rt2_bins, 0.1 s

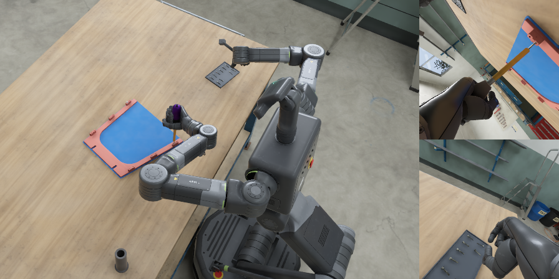R 422 -529 69, 23 -6 -97, -11 -99 3, 0, tips 17 36 106, 18 58 108, 7 43 74, -10 40 66, -21 39 60. L 521 7 177, 93 36 -11, -34 92 20, 0, tips 36 -62 103, 20 -35 71, 6 -34 71, -9 -29 68, -21 -28 66. Base. Camera -3 1028 1631, 17 -57 -80, -89 -44 12

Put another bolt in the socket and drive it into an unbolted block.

0 128 128 128 128 128 128 255 128 128 128 128 128 128 128 128 128 128 128 128 128 128 128 128 128 128 128 128 128 255 128 128 128 128 128 128 128 128 128 128 128 128 128 128 128 128 128 128
